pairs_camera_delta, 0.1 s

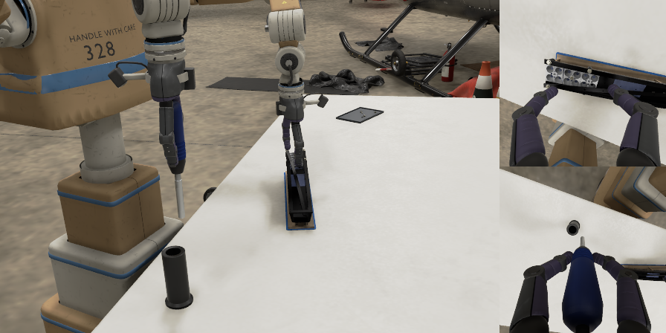R -119 -23 883, 4 92 39, 4 -39 92, 26, tips 0 -22 146, 0 21 146. L 105 -35 1359, 5 90 44, 20 42 -88, 79, tips 0 48 146, 0 -48 146. Base. Camera 558, -6 -93 -37

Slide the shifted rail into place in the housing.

R: position x=+0 y=-1 z=+0 rotation rx=-0.1 ry=+0.1 rz=+0.0 grip=-15 thumb thumb_x=+0 thumb_y=+15 thumb_z=-6 index index_x=+0 index_y=-25 index_z=-10 | L: position x=+0 y=+1 z=+0 thumb thumb_x=+0 thumb_y=+0 thumb_z=+0 index index_x=+0 index_y=+0 index_z=+0
